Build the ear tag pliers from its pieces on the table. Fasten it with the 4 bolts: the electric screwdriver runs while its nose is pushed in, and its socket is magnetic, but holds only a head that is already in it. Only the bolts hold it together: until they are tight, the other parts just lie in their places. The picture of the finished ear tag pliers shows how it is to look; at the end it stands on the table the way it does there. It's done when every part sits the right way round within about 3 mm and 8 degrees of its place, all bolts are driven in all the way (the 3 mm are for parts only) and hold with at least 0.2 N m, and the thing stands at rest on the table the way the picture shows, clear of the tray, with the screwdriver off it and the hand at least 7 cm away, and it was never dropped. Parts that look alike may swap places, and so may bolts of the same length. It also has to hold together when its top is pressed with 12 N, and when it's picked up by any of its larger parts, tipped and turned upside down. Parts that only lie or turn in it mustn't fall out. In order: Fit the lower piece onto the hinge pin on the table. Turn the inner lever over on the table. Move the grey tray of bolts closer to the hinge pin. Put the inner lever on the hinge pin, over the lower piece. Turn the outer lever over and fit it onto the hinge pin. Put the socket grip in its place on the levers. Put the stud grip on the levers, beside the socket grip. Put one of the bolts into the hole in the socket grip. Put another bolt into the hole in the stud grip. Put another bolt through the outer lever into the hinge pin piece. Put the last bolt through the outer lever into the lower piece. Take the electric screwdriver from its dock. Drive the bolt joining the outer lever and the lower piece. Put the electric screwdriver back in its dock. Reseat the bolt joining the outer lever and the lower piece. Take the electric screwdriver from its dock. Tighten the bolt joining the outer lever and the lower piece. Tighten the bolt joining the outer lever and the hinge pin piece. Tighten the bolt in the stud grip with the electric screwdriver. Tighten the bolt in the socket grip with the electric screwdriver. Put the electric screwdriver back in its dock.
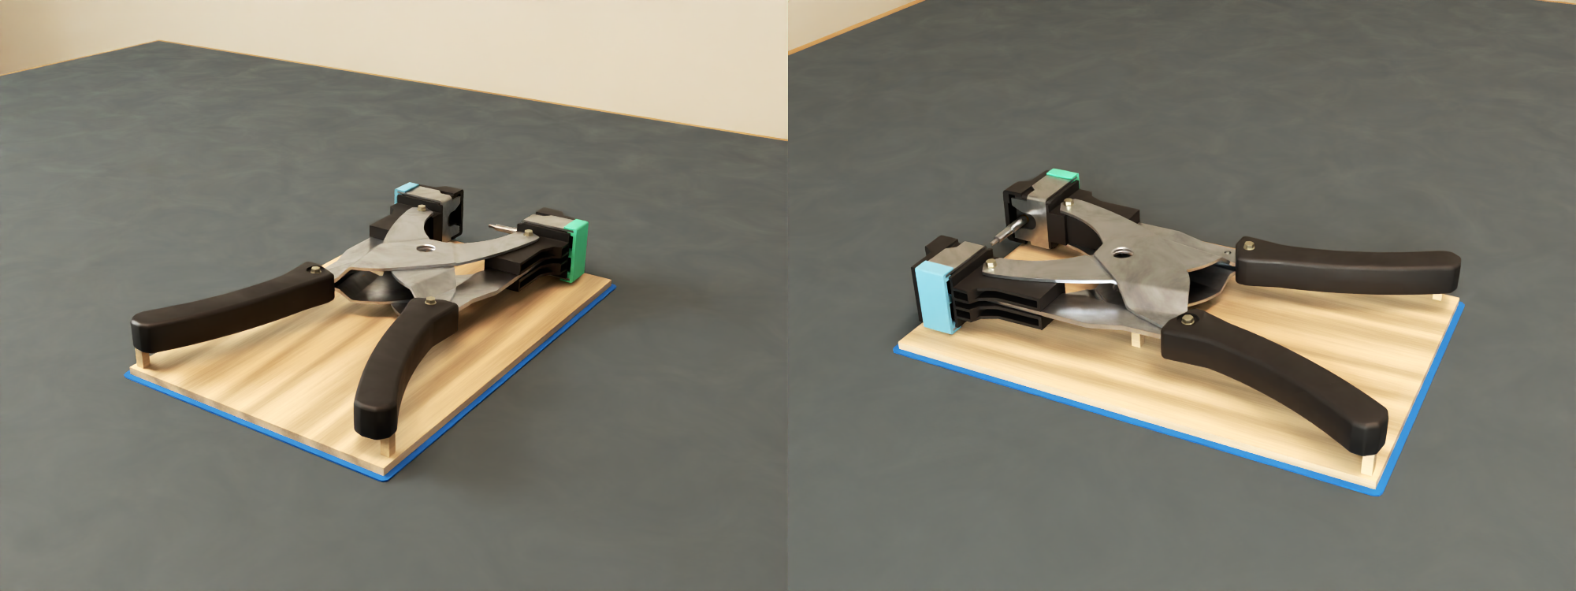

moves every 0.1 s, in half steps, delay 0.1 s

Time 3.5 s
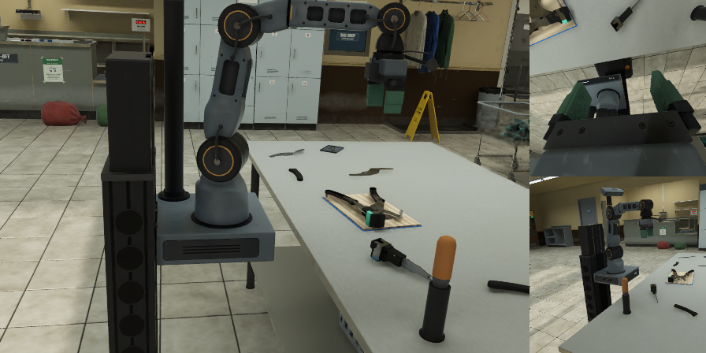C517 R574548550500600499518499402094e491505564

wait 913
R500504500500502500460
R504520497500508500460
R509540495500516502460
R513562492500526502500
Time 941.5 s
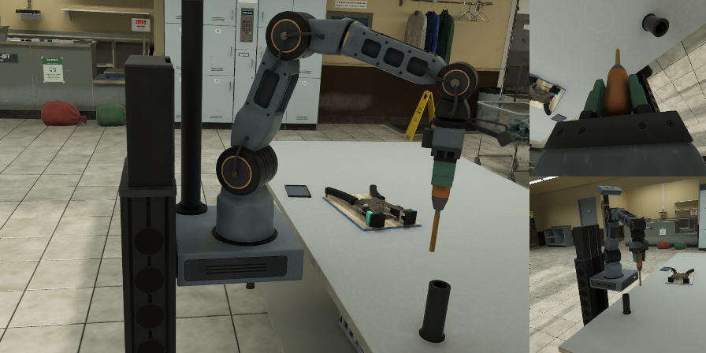C517 R595574499500600499464499407034e519508532

R518512610502470500500
R518510610500468500500
R518510610500468500500
R518510610502470500500
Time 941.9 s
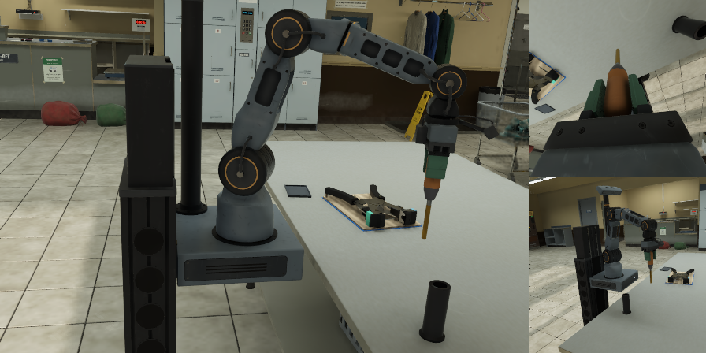C517 R598577522500600499486499401034e518507538

R518510610502470500500
R520510608502470500500
R520512608500468500500
R518512609500468500500
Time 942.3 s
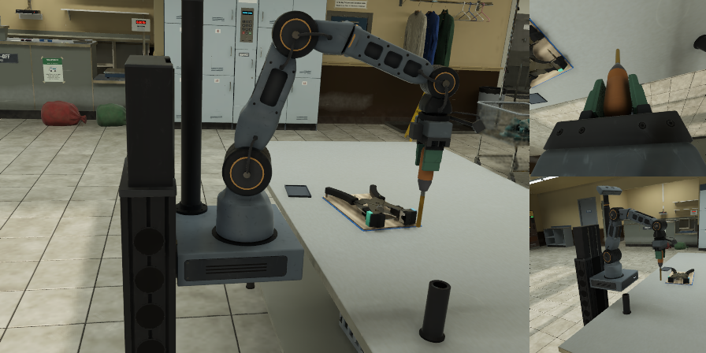C517 R602579545500600500508500400034e520508542

R518512610502468500500
R518514610502470500500
R520514610502470500500
R521512612500470500500
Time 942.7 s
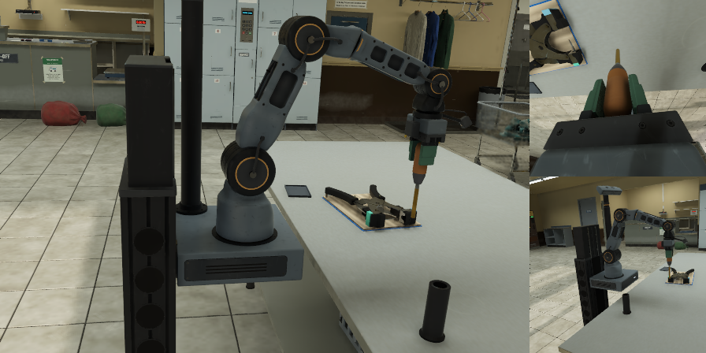C517 R605582568500600500531500405034e526510548

R518512610500468500500
R518514610502468500500
R518514610502470500500
R518516607502470500500
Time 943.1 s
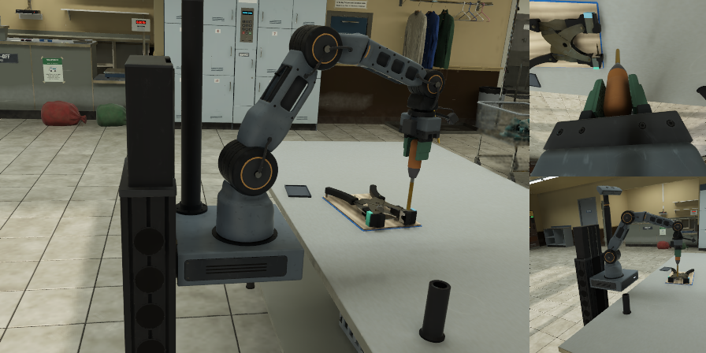C517 R609585591500600499551500414034e534515558

R518518594500474500500
R517520574500478500500
R514518553502486500500
R507512531502492500500
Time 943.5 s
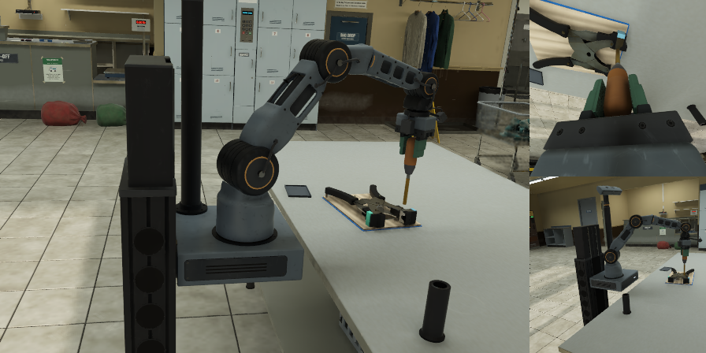C517 R612589609500600499565500424034e541523568

R504504512
hold
hold
R500498500
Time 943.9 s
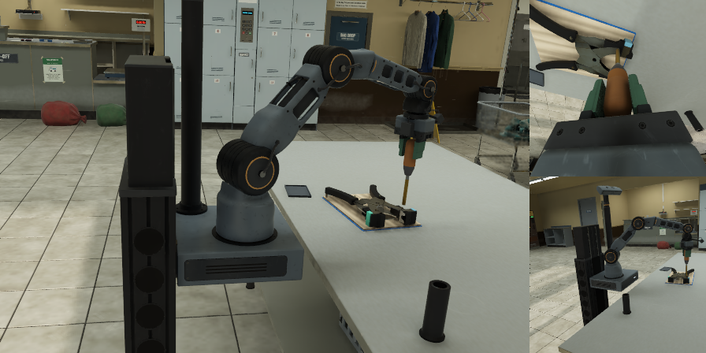C517 R613591615500600500569500428034e543526570

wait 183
R497500505500498500500
R495502509
R495506507
R499508504
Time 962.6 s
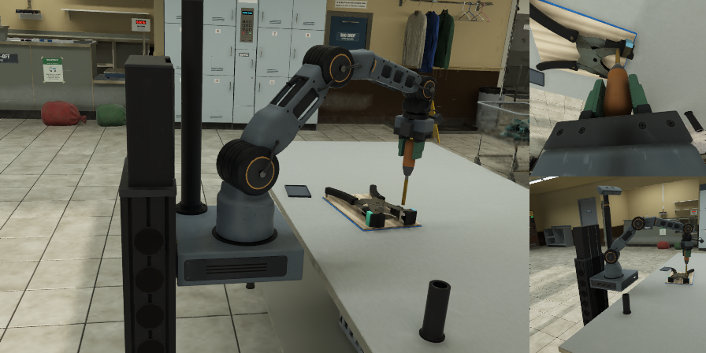C517 R613591616500600500570500428034e543526571

R500510500
R500508500
R499504496
hold
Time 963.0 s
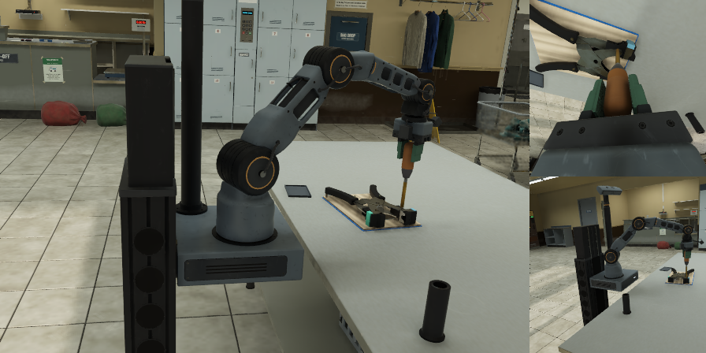C517 R613594616500600500570500428034e543526571

R499498494
hold
hold
hold
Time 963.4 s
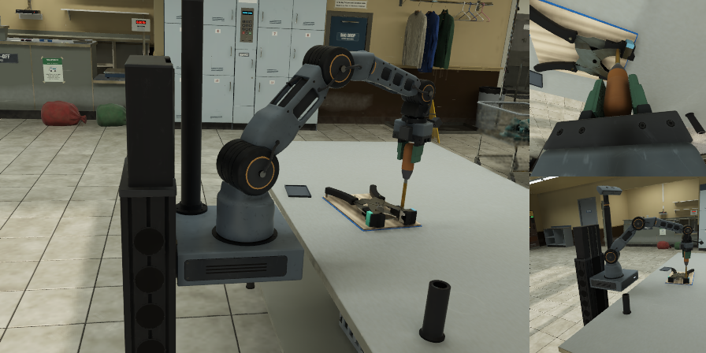C517 R612594615500600500570500428034e543526571

hold
hold
hold
R500496502
R500492502
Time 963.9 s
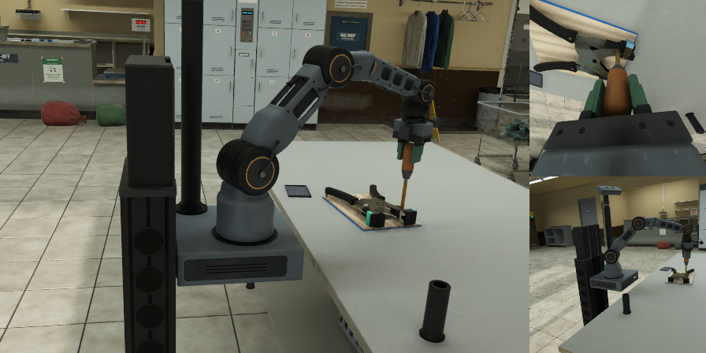C517 R612594615500600500570500428034e543526571

R500490502
R500486500
R502486498
R503488495
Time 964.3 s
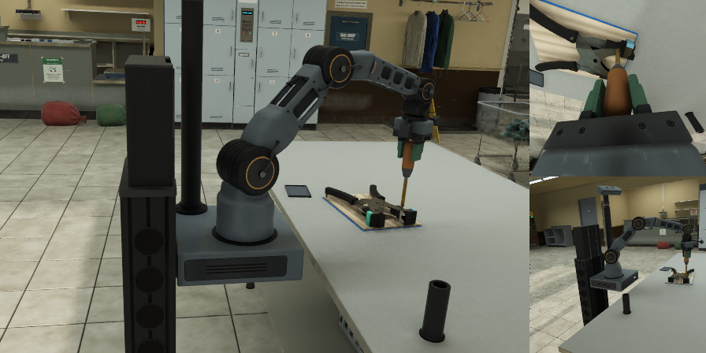C517 R613592616500600500570500428034e543526571

R505492493
R503496493
hold
hold
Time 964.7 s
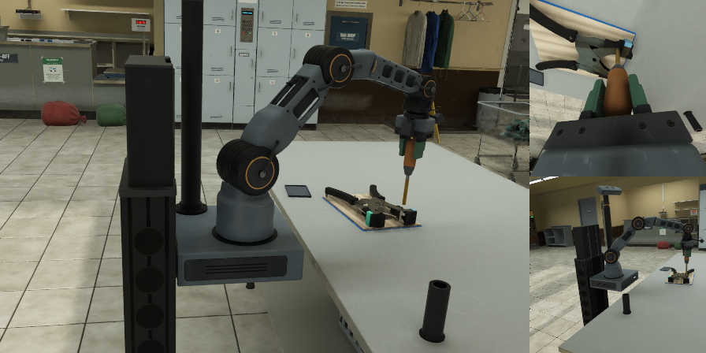C517 R613591615500600500570500428034e543526570

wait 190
R498498498502500500500
R495500497
R493502493
R493504493
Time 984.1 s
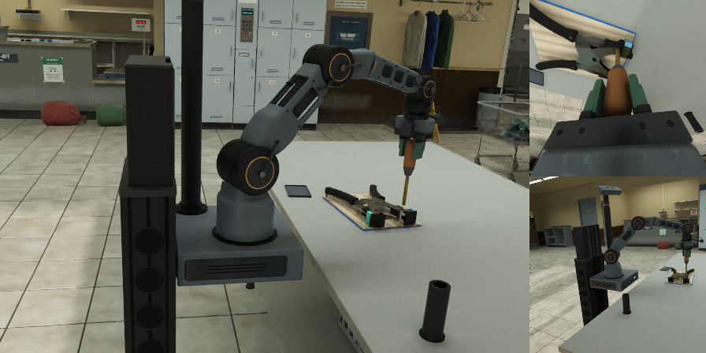C517 R613591614500600501570501428034e543525570

R493502495
R495502497
hold
hold
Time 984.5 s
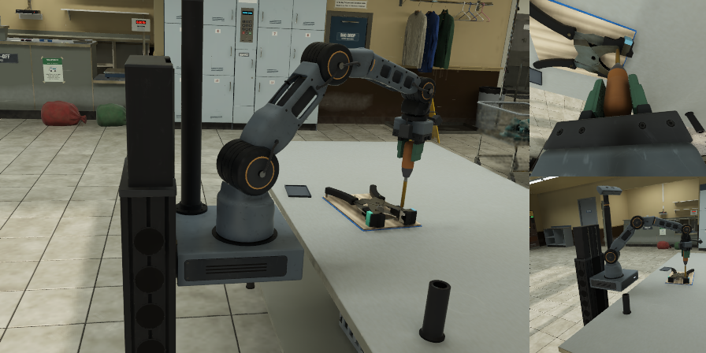C517 R612592613500600501570501428034e542524569

hold
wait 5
R500502500
R500506500
R500512500
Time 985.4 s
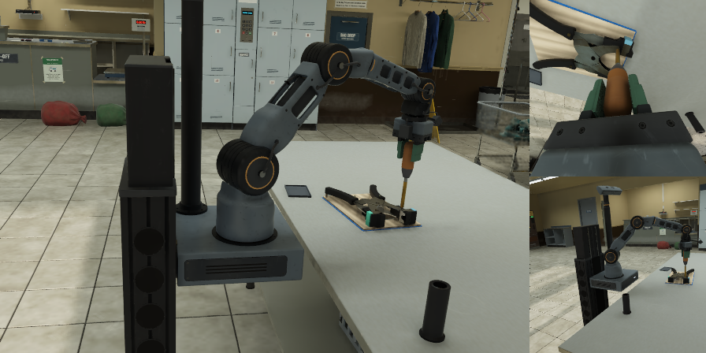C517 R612592613500600501570501428034e542524569

R500514500
hold
hold
R500510502
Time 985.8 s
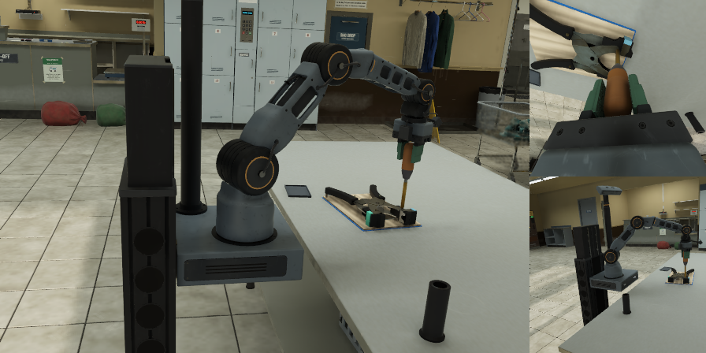C517 R612593613500600500570500428034e542524569

hold
hold
R500510502
R500512502
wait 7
R498512502
hold
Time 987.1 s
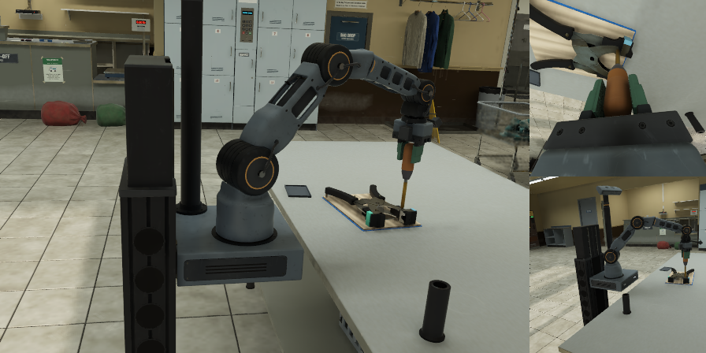C517 R612594613500600500570500428034e542525569

hold
R500512502
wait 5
R500510502
R500506502
R502506502
